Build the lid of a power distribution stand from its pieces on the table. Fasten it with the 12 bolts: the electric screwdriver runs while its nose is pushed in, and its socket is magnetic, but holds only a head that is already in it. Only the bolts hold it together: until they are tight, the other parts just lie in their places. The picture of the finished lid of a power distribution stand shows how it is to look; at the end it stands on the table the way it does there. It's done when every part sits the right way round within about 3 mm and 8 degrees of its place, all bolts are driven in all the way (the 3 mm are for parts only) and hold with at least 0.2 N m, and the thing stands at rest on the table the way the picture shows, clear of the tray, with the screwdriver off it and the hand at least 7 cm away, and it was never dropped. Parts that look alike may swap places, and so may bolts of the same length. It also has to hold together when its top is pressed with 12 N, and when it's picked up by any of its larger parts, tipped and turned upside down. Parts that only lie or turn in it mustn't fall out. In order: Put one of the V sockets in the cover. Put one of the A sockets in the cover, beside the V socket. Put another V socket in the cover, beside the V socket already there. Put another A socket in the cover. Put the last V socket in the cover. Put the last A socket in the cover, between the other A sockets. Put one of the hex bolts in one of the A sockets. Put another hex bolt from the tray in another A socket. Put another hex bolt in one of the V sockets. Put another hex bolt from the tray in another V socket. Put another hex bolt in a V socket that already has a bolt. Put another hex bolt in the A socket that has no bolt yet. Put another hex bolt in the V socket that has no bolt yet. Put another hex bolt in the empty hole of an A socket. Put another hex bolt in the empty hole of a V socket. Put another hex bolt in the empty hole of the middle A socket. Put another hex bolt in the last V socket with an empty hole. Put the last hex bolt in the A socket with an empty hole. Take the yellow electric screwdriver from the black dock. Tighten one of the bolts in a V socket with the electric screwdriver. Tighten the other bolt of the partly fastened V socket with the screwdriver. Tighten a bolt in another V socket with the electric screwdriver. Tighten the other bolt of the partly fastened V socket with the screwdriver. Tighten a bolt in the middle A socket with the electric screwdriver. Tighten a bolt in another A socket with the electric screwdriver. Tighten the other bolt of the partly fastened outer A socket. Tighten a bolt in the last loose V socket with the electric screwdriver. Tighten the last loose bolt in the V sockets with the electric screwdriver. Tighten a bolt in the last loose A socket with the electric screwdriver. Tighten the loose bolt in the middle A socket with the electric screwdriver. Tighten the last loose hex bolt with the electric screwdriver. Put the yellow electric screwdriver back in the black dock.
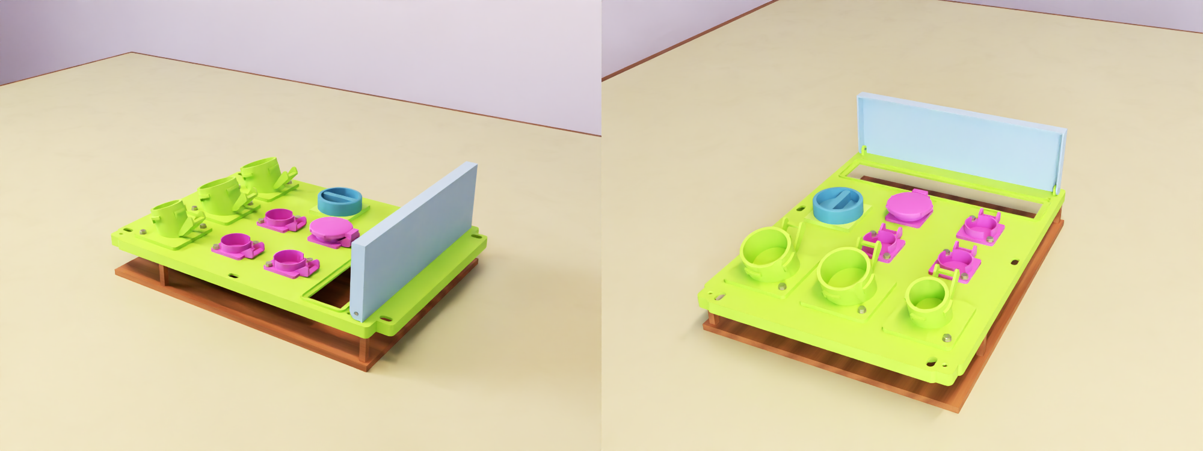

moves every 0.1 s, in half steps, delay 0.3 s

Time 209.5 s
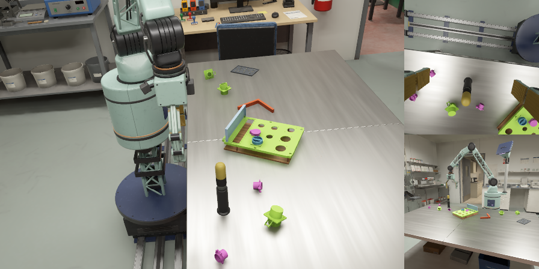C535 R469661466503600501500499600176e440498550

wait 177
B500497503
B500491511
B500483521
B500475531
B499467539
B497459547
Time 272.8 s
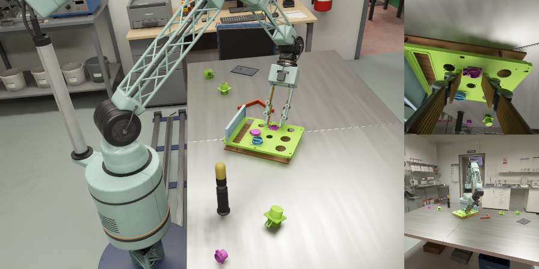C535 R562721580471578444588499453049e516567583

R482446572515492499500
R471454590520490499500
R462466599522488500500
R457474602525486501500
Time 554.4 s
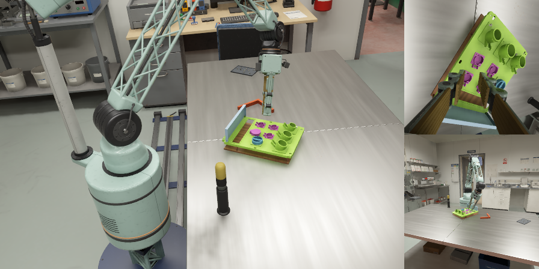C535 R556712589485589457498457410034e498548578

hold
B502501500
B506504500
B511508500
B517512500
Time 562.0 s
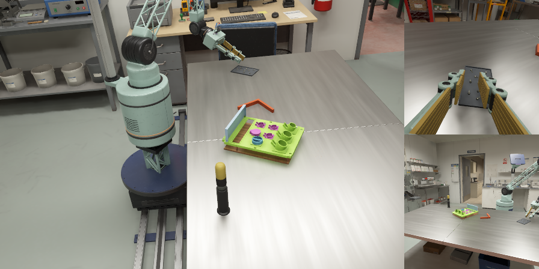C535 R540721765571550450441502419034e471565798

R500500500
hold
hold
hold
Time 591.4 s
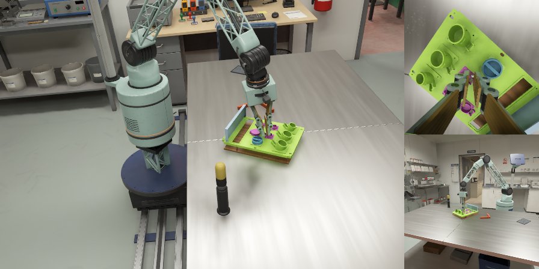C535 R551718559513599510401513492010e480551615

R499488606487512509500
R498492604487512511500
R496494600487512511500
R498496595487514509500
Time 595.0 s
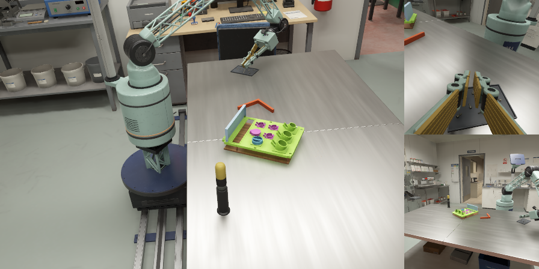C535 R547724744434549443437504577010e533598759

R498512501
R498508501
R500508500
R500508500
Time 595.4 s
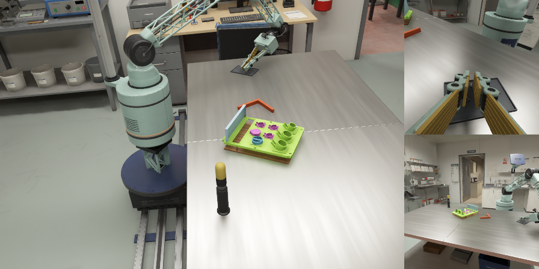C535 R547729745432548445438503579010e535603760

hold
R500504500
R500504500
hold
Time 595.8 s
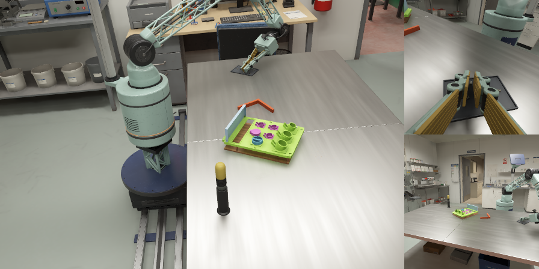C535 R547731745432548445439502579010e536603760

hold
hold
hold
hold
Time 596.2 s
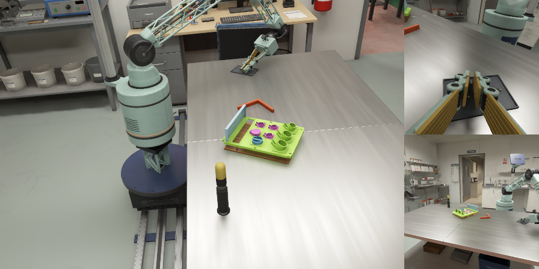C535 R547731745432548445439502579010e536604760

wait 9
R500500500500500500490
hold
hold
hold
hold
hold
hold
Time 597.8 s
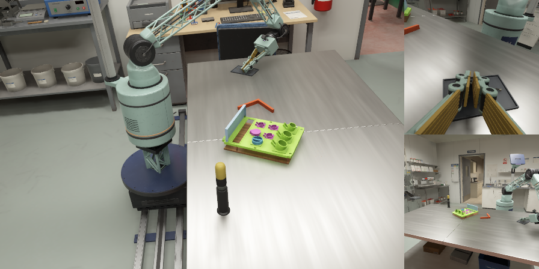C535 R547731745432548445439502579006e536604760

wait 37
R500494500
R500488500
R500482500
R500476496
R503462479503498496500
R504450458508498494500
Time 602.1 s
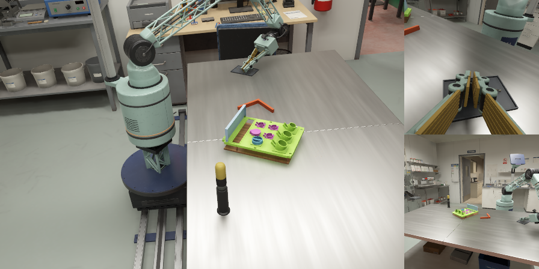C535 R547730745432548445439502579006e536603760

R505450428513498489500
R505458406514496488500
R505468393515496486500
R508474391517494485500
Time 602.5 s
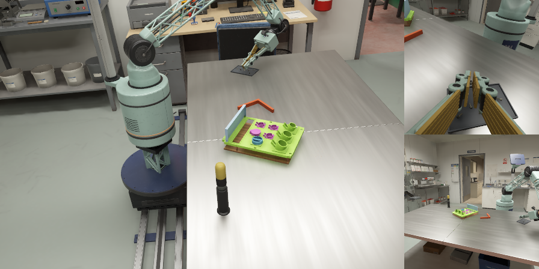C535 R547723741433551446438502578006e533594756

R510476390518494482500
R514480393520494481500
R511480392519492479500
R511482392519492479500
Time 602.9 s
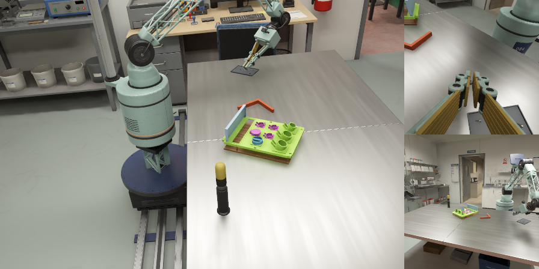C535 R548716720439563451436498577006e527576739

R507482394521492479500
R508482391521492479500
R508484391522494478500
R510486390522494478500
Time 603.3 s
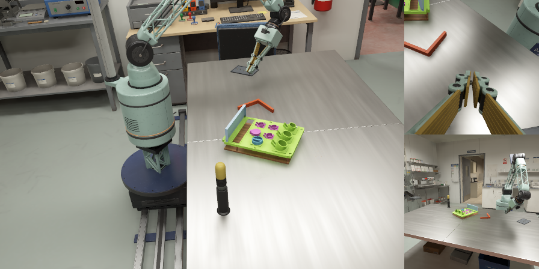C535 R550712697450576459433496574006e519559719

R510486390522494478500
R511486392522492478500
R512486394520492477500
R512488394520494477500
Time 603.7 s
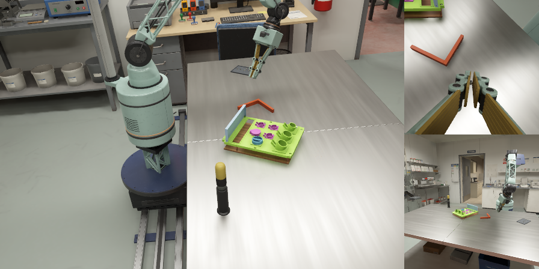C535 R551709674463588472430493571006e507546699

R507490394521494479500
R505492393521494479500
R507494392521494479500
R508492391521494479500
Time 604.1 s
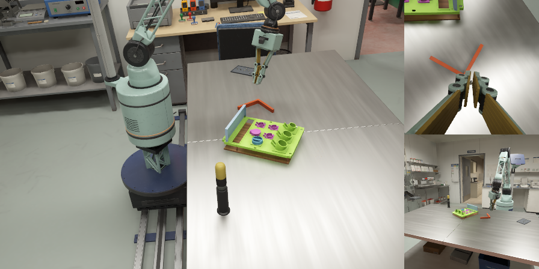C535 R554707652478597486426493566006e496538680

R510494390521494479500
R507496389519496479500
R507496389519496479500
R507496389518496482500
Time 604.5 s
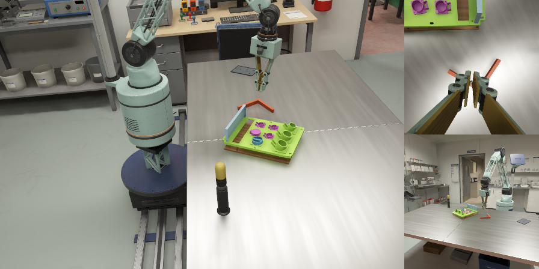C535 R555706629492600502422493562006e487535662

R507498392518496482500
R507506394516496483500
R507508394516496483500
R507514394514498484500
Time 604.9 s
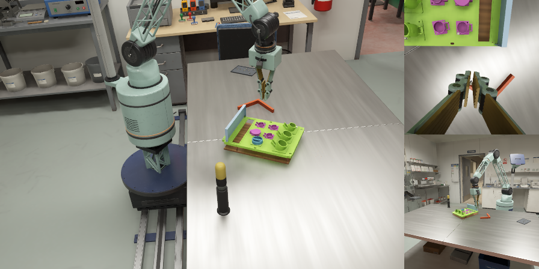C535 R557705606505598517419494558005e482538643

R507522405512498488500
R507530425510498488500
R506534453504500491500
R501532475502500495500
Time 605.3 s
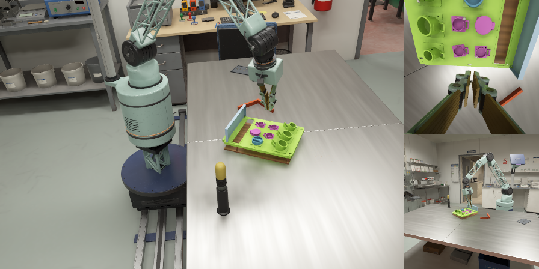C535 R558706584515594529416496555006e481547623

R499520494
R500508500
hold
hold
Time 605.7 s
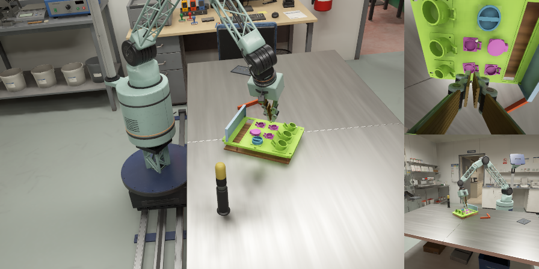C535 R559712572520591535416498553006e482555611

hold
hold
R500500500502500499500
hold
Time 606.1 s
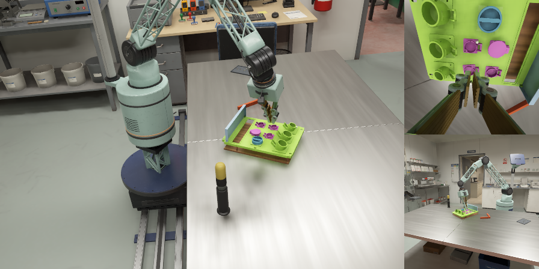C535 R559713572520592535416498554006e482555611

hold
hold
hold
hold
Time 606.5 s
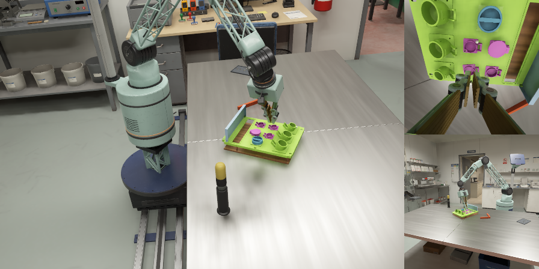C535 R559713572520591535416498554006e482556611

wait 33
R500500500498502501500
R501500502498506501500
R503498501499514503500
R504498498498522505500
R505498497496526506500
R504498498496530506500
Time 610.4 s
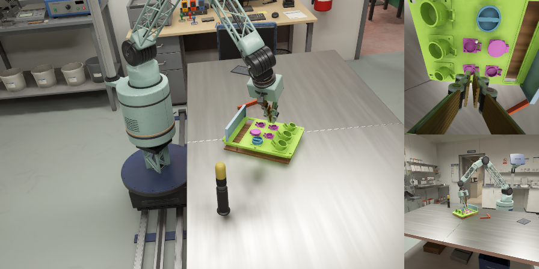C535 R559713572521592534417498556006e482555611

R504498498496534506500
R504498498496534506500
R504498500496534509500
R504498500496534509500
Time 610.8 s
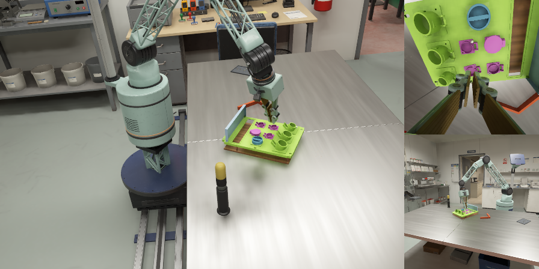C535 R560713572523593528431495572006e481553614

R504498498496536509500
R503498496496536509500
R504498498496536509500
R504498498496536509500
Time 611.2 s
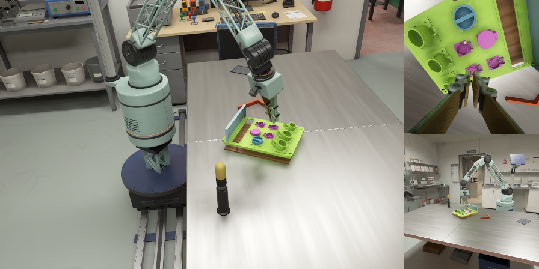C535 R560712572524595520451494587006e481550618

R504498498495536507500
R503500496495536507500
R504500498497536508500
R504500498497536508500
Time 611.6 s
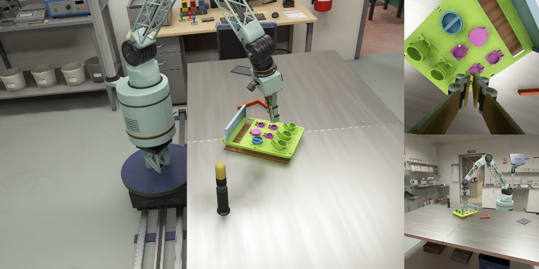C535 R560712571523597512476494597006e481548622

R504500498496536509500
R504500498496536509500
R504500498496536509500
R502500499496536509500
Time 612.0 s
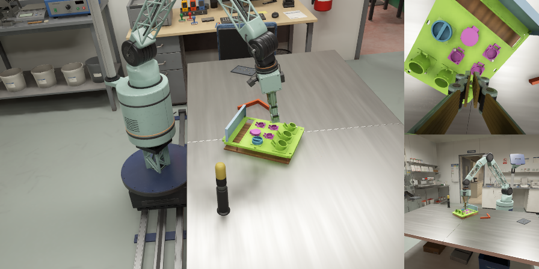C535 R560712571520598504503495600006e483547625

R501500497496538509500
R503500496496536509500
R504502498496536509500
R502502499497536508500
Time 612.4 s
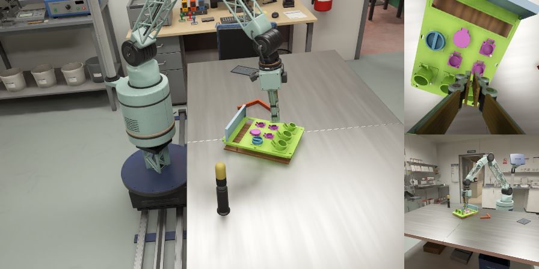C535 R561712571514599497530499596006e485547628

R501502497497536508500
R503500496497536508500
R504502498496538509500
R501502497496536509500
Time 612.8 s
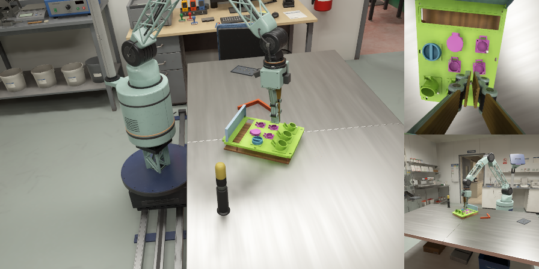C535 R561712571507600492554503584006e489549630

R501502497496536509500
R501504497497536508500
R501502497496536509500
R499504498496536509500
